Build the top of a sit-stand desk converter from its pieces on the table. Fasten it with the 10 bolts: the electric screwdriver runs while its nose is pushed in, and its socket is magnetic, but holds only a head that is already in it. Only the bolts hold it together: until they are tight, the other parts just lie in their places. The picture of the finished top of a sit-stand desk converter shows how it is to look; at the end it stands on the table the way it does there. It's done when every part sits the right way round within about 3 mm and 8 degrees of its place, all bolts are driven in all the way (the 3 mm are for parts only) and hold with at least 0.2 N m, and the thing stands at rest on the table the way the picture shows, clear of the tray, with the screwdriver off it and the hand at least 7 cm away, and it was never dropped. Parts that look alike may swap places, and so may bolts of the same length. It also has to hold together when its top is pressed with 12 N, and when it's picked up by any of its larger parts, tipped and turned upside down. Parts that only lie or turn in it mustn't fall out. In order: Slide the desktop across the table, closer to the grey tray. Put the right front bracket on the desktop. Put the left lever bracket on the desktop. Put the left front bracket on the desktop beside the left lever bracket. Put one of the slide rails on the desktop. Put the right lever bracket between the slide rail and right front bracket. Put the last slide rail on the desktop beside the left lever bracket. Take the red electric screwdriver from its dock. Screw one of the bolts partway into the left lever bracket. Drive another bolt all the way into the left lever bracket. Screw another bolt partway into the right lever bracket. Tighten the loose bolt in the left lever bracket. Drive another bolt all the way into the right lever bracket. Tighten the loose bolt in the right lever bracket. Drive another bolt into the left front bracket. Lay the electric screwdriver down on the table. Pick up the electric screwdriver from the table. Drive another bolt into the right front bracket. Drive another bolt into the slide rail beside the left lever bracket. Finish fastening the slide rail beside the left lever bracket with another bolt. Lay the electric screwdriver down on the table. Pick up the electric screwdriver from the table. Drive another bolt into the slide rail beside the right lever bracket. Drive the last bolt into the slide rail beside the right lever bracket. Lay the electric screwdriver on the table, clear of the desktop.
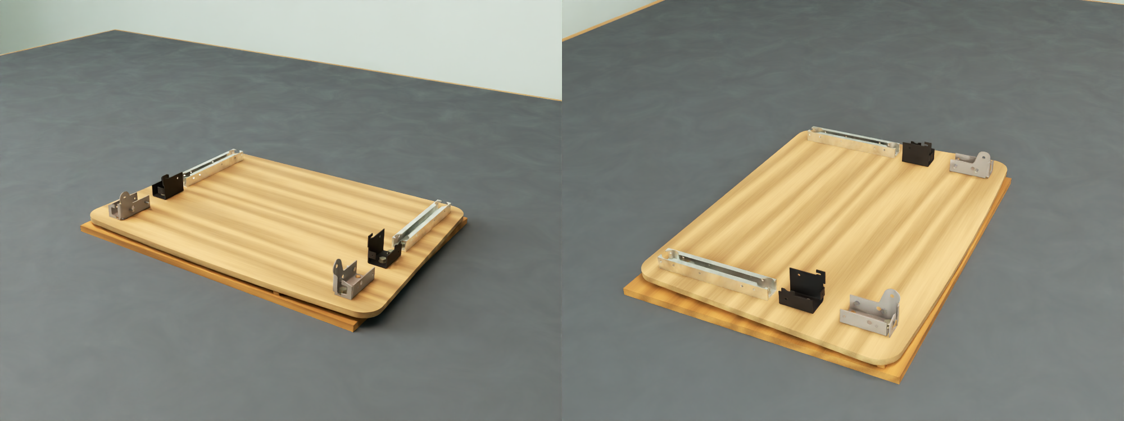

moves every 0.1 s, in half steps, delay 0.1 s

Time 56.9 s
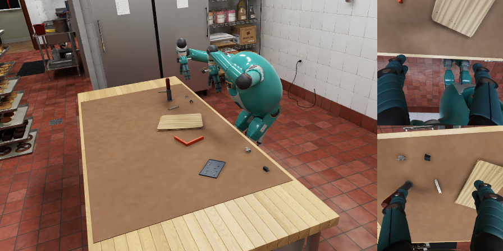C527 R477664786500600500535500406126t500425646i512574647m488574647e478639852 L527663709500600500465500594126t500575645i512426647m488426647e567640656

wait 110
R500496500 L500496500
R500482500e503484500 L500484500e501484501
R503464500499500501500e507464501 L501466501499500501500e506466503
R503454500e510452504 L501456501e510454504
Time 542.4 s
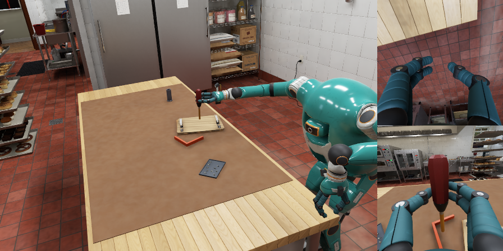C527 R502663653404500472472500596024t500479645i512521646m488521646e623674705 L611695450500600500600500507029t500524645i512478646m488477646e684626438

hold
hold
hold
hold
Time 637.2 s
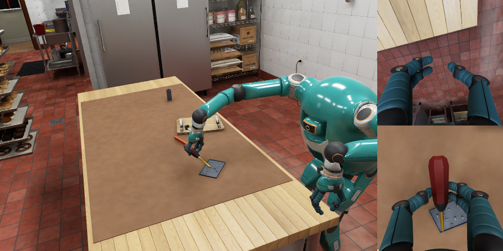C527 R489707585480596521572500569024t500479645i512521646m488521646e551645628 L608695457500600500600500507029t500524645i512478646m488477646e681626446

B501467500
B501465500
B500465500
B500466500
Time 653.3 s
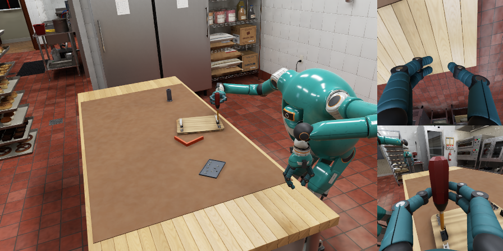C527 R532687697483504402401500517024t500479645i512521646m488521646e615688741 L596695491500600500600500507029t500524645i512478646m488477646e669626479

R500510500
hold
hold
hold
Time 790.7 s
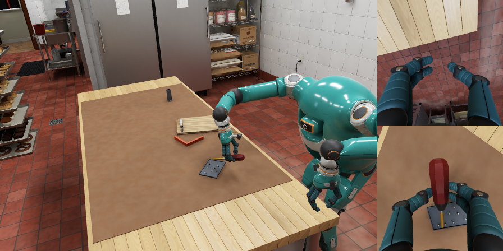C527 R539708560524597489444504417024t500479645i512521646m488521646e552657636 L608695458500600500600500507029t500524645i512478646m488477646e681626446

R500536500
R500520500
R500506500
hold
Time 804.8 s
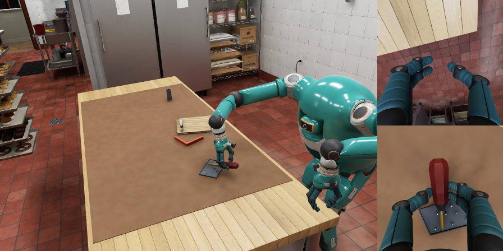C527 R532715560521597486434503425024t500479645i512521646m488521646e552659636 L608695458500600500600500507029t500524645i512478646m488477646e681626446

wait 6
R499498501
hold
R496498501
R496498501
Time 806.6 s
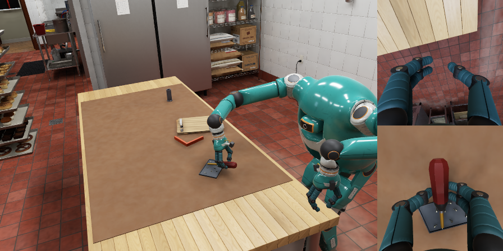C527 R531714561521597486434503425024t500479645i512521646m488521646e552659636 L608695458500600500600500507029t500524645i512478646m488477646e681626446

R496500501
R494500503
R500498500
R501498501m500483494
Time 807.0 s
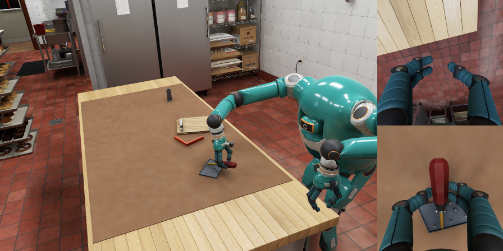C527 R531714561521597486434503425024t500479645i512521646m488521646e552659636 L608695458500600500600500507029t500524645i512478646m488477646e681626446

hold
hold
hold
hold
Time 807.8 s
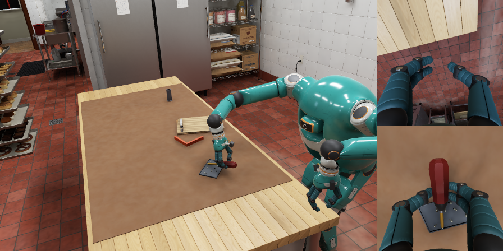C527 R531714561521597486434503425024t500479645i512521646m488521646e552659636 L608695458500600500600500507029t500524645i512478646m488477646e681626446

R503502497
R507502496
R510500493
R511498491
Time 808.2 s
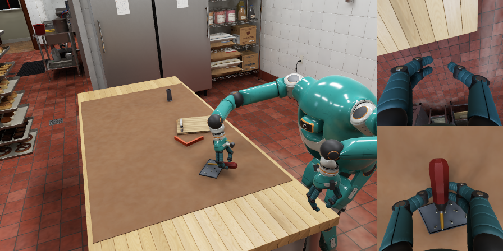C527 R532715560521597486434503425024t500479645i512521646m488521646e552659636 L608695458500600500600500507029t500524645i512478646m488477646e681626446

R513498490
R513498490
hold
hold
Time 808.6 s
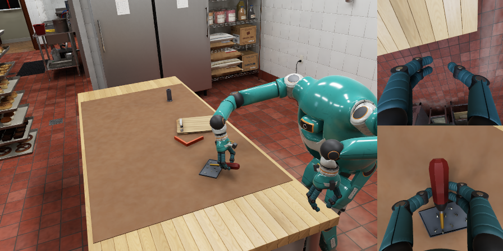C527 R534715558521597486434503425024t500479645i512521646m488521646e553659635 L608695458500600500600500507029t500524645i512478646m488477646e681626446

R500498500
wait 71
R500492500
R497484500
R494482497
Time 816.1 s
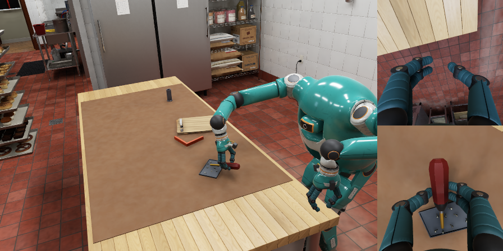C527 R534714558521597486434503425024t500479645i512521646m488521646e552659635 L608695458500600500600500507029t500524645i512478646m488477646e681626446

R490484493
R489490492
R491496492
hold
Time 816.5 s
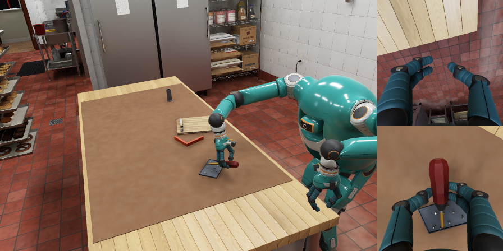C527 R532711557521597486434503425024t500479645i512521646m488521646e552658632 L608695458500600500600500507029t500524645i512478646m488477646e681626446

R499498499
hold
hold
hold
hold
hold
hold
Ri500483494
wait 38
R499498501
R497500503
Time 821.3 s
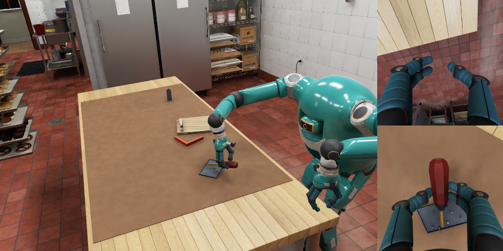C527 R532711557521597486434503425024t500479645i512521646m488521646e552658632 L608695458500600500600500507029t500524645i512478646m488477646e681626446

R494502506
R492502509
R489502509
R487504510
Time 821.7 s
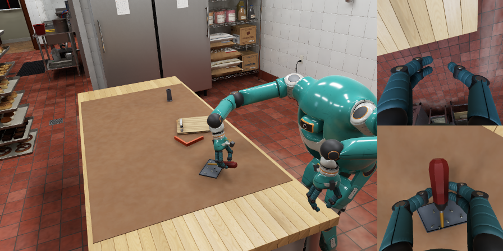C527 R530712558521597486434503425024t500479645i512521646m488521646e552658633 L608695458500600500600500507029t500524645i512478646m488477646e681626446

R489506511
R492508511
R499508510
R504504510
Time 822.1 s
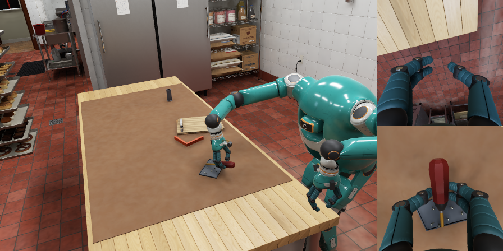C527 R528714560521597486434503425024t500479645i512521646m488521646e552659634 L608695458500600500600500507029t500524645i512478646m488477646e681626446

R507500510
R507498507
R504498504
hold
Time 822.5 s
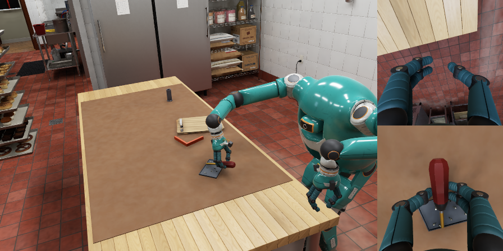C527 R530714562521597486434503425024t500479645i512521646m488521646e552659636 L608695458500600500600500507029t500524645i512478646m488477646e681626446

hold
R499496499
R500490497
R504482499
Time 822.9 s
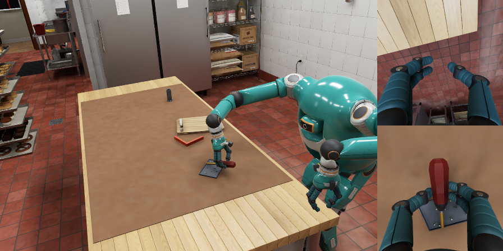C527 R530714562521597486434503425024t500479645i512521646m488521646e552659636 L608695458500600500600500507029t500524645i512478646m488477646e681626446

R510482504501496501500
R521490513501484501500
R533498521503472503500
R538504527503468503500
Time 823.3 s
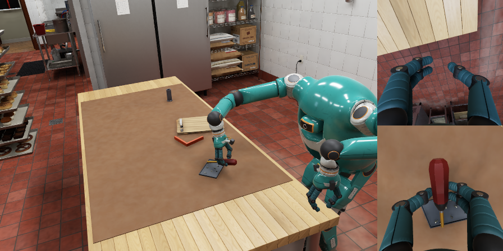C527 R533711564521597488440503420024t500479645i512521646m488521646e552658639 L608695458500600500600500507029t500524645i512478646m488477646e681626446

R537506525501470504500
R530510518501476501500
R521512513501484501500e500498511
R513514507
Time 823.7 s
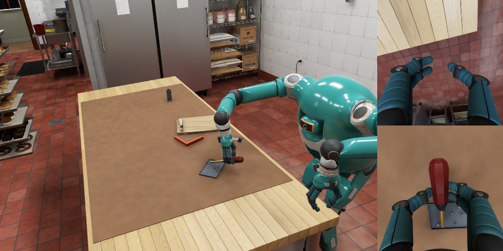C527 R540714569521598494458503409024t500479645i512521646m488521646e553658643 L608695458500600500600500507029t500524645i512478646m488477646e681626446

R504510501
R503506500
hold
hold
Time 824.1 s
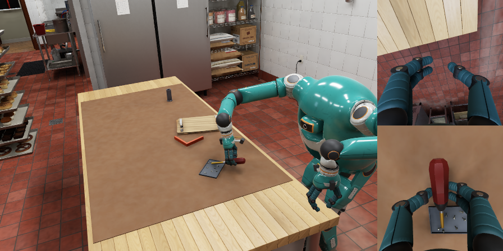C527 R542716569521598494459503409024t500479645i512521646m488521646e553659643 L608695458500600500600500507029t500524645i512478646m488477646e681626446

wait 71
R496500501
R492500503
R489500503
R489500503
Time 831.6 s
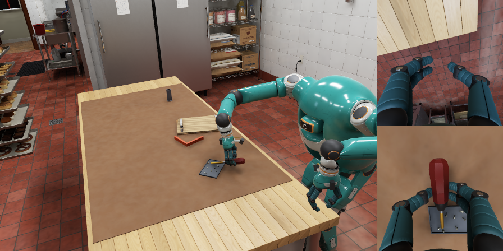C527 R540716569521598494459503409024t500479645i512521646m488521646e553659643 L608695458500600500600500507029t500524645i512478646m488477646e681626446

R489500503
R490498504
R493498504
R496498501
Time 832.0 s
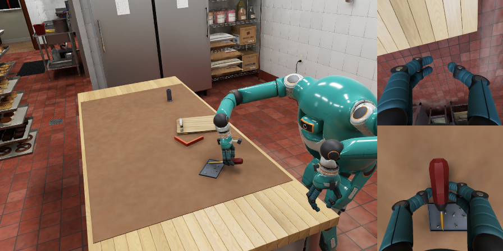C527 R538716570521598494459503409024t500479645i512521646m488521646e553659643 L608695458500600500600500507029t500524645i512478646m488477646e681626446

R497500500
R497498500
hold
R497498503
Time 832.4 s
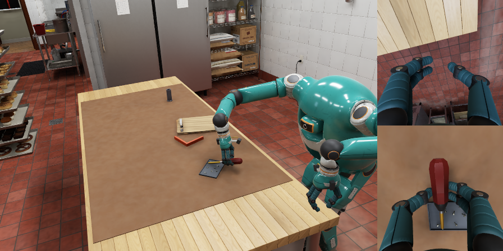C527 R538716570521598494459503409024t500479645i512521646m488521646e553659643 L608695458500600500600500507029t500524645i512478646m488477646e681626446

R496500501
R496500501
hold
R499498501
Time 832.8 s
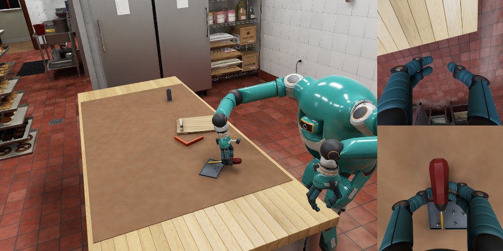C527 R537716570520598494459503409024t500479645i512521646m488521646e553659643 L608695458500600500600500507029t500524645i512478646m488477646e681626446

R497498500
R497498500
R499498501
R497498503
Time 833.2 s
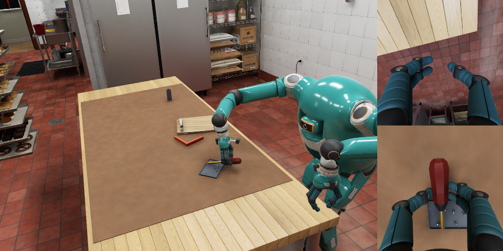C527 R536716571520598494459503409024t500479645i512521646m488521646e553659643 L608695458500600500600500507029t500524645i512478646m488477646e681626446

hold
R496500501
hold
R500498500
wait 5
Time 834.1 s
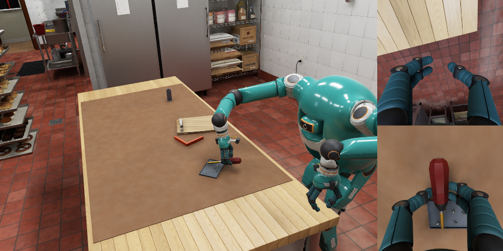C527 R536716571520598494459503409024t500479645i512521646m488521646e553659643 L608695458500600500600500507029t500524645i512478646m488477646e681626446

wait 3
R500500500
R504502499
R508502497
R513500496
R513498496
R514498494
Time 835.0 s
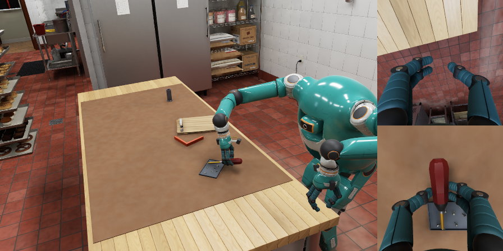C527 R538716570520598494459503409024t500479645i512521646m488521646e553659643 L608695458500600500600500507029t500524645i512478646m488477646e681626446

R513498496
R508498497
hold
hold
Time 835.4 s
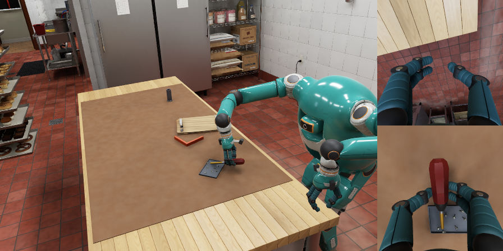C527 R540716569520598494459503409024t500479645i512521646m488521646e553659643 L608695458500600500600500507029t500524645i512478646m488477646e681626446

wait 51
Ri500482493
hold
hold
hold
hold
hold
hold
hold
hold
hold
hold
hold
hold
hold
hold
hold
hold
hold
hold
hold
hold
hold
hold
R500486500
R500464500
R496444490499506501500
R491434472496518501500
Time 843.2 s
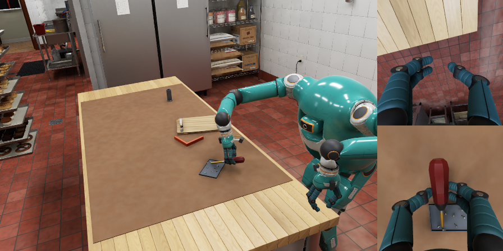C527 R540711569520598494459503409024t500479645i512521646m488521646e552656643 L608695458500600500600500507029t500524645i512478646m488477646e681626446

R481446448494536503500
R470472422493554504500
R459490408490566507500
R450496408487572510500
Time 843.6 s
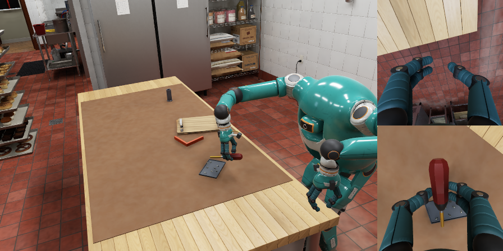C527 R535702556514598484432498426024t500479645i512521646m488521646e552654633 L608695458500600500600500507029t500524645i512478646m488477646e681626446

R442496417489574511500e504492445
R435498427492576514500
R430496437493576516500
R430500448494576517500
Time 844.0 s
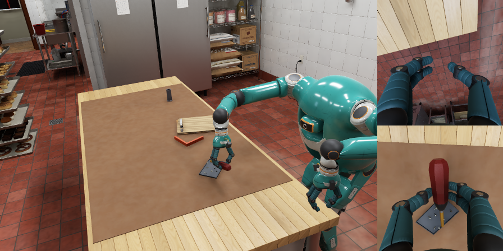C527 R521702538494597475404487474024t500479645i512521646m488521646e553653620 L608695458500600500600500507029t500524645i512478646m488477646e681626446

R431498462497576517500
R435496475500576517500
R442498488500574517500
R450500496501570516500e524484436
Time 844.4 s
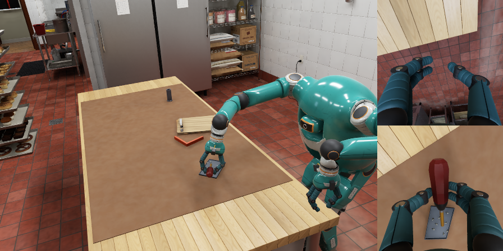C527 R506702531471594484407476530024t500479645i512521646m488521646e557650605 L608695458500600500600500507029t500524645i512478646m488477646e681626446

R465516502504554513500
R482538502503530508500
R493548501501514504500
R497540503
